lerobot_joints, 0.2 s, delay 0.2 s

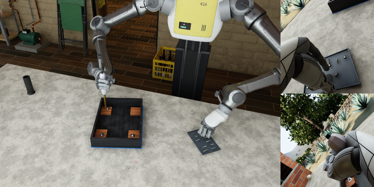R joints 8 66 -42 105 35 29 109, 571 -293 215, 15 99 4, 99 -15 4, 0, tips 23 65 114, 22 44 70, 6 43 69, -11 40 64. L joints 42 56 -74 109 35 -38 41, 588 174 27, -3 -4 -100, -79 62 0, 2, tips 18 -38 122, 19 -64 124, 7 -48 80, -11 -43 71. Torso joints 754. Base. Camera 1455 127 863, -77 -25 -59, -32 95 0
{"right_j1.pos": 7.6, "right_j2.pos": 66.3, "right_j3.pos": -42.1, "right_j4.pos": 104.7, "right_j5.pos": 35.2, "right_j6.pos": 28.5, "right_j7.pos": 108.6, "right_grip.pos": 0, "right_thumb_x.pos": 22.8, "right_thumb_y.pos": 65.3, "right_thumb_z.pos": 114.2, "right_index_x.pos": 22.1, "right_index_y.pos": 44.0, "right_index_z.pos": 69.7, "right_middle_x.pos": 5.8, "right_middle_y.pos": 43.4, "right_middle_z.pos": 69.4, "right_ring_x.pos": -10.7, "right_ring_y.pos": 39.5, "right_ring_z.pos": 64.2, "left_j1.pos": 41.7, "left_j2.pos": 55.7, "left_j3.pos": -73.7, "left_j4.pos": 109.3, "left_j5.pos": 34.9, "left_j6.pos": -38.4, "left_j7.pos": 41.4, "left_grip.pos": 2, "left_thumb_x.pos": 17.5, "left_thumb_y.pos": -37.6, "left_thumb_z.pos": 122.3, "left_index_x.pos": 18.9, "left_index_y.pos": -63.8, "left_index_z.pos": 123.7, "left_middle_x.pos": 7.1, "left_middle_y.pos": -47.6, "left_middle_z.pos": 80.2, "left_ring_x.pos": -10.9, "left_ring_y.pos": -43.5, "left_ring_z.pos": 71.2, "t1.pos": 753.7, "forward.pos": 0.0, "left.pos": 0.0, "turn_left.pos": 0.0}

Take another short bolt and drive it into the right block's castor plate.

{"right_j1.pos": 7.7, "right_j2.pos": 65.8, "right_j3.pos": -42.3, "right_j4.pos": 104.6, "right_j5.pos": 35.0, "right_j6.pos": 28.0, "right_j7.pos": 108.2, "right_grip.pos": 0, "right_thumb_x.pos": 23.8, "right_thumb_y.pos": 69.0, "right_thumb_z.pos": 112.0, "right_index_x.pos": 22.8, "right_index_y.pos": 50.1, "right_index_z.pos": 61.9, "right_middle_x.pos": 5.5, "right_middle_y.pos": 50.3, "right_middle_z.pos": 64.3, "right_ring_x.pos": -10.8, "right_ring_y.pos": 46.7, "right_ring_z.pos": 56.6, "left_j1.pos": 41.7, "left_j2.pos": 55.7, "left_j3.pos": -73.7, "left_j4.pos": 109.3, "left_j5.pos": 35.0, "left_j6.pos": -38.4, "left_j7.pos": 41.4, "left_grip.pos": 2, "left_thumb_x.pos": 17.0, "left_thumb_y.pos": -37.5, "left_thumb_z.pos": 122.3, "left_index_x.pos": 18.5, "left_index_y.pos": -63.9, "left_index_z.pos": 123.8, "left_middle_x.pos": 7.0, "left_middle_y.pos": -47.5, "left_middle_z.pos": 80.3, "left_ring_x.pos": -10.9, "left_ring_y.pos": -43.5, "left_ring_z.pos": 71.3, "t1.pos": 753.7, "forward.pos": 0.0, "left.pos": 0.0, "turn_left.pos": 0.0}
